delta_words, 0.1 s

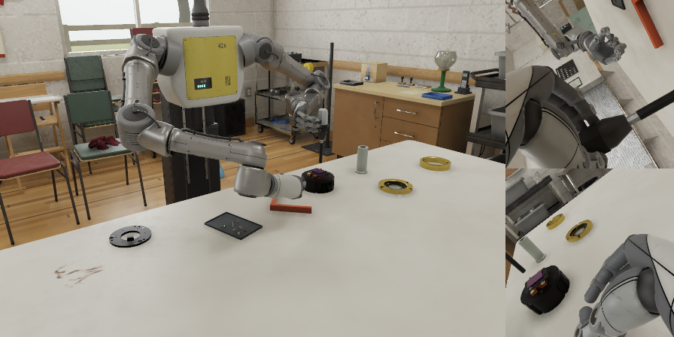R 101 487 1173, 3 43 90, 99 10 -8, 0, tips 18 39 122, 19 62 124, 7 47 81, -11 44 72. L 231 363 1395, 71 13 -69, 70 0 72, 27, tips 15 -28 134, 25 -71 135, 7 -71 135, -11 -72 131. Base. Camera 583, -1 35 94, 100 2 0

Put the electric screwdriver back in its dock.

R right 0t500500500i500499500m500500500r500500500 L right 40 up 9 away 27 ccw 2 tipright 1 close 15t497469489i498516495m500509497r500503499 B500500500
